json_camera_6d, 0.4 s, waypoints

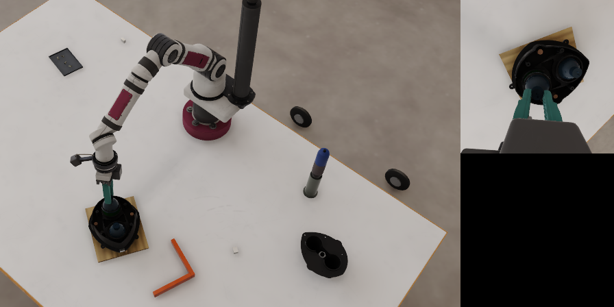R -355 125 1735, -8 68 73, -9 72 -68, 18. Camera 1655, 6 -56 -83
{"arm": {"position": [-0.355, 0.125, 1.735], "rotation": [0.992, 0.125, -0.005, -0.095, 0.725, -0.683], "gripper": 0.018}}

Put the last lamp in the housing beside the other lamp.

{"arm": {"position": [-0.356, 0.130, 1.739], "rotation": [0.992, 0.125, -0.005, -0.095, 0.725, -0.683], "gripper": 0.000}}
